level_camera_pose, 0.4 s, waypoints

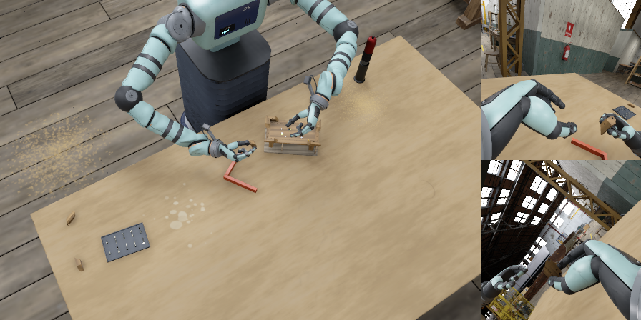R 40 1303 845, 93 -22 28, 27 -10 -96, 4, tips 13 28 104, 14 52 105, 6 37 53. L 168 1245 871, -83 51 -22, -23 5 97, 18, tips 13 -18 105, 13 -60 105, 5 -36 63. Base. Camera 1492, 0 86 52, 100 0 0
R510826461593478528527490404004t500500500i500500500m500500500 L542811468417551478477505597018t500500500i500500500m500500500 B500500500

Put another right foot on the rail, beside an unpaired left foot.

R531821465589460524524495403000t501508498i501491497 Lt501500500i500501500m499500500
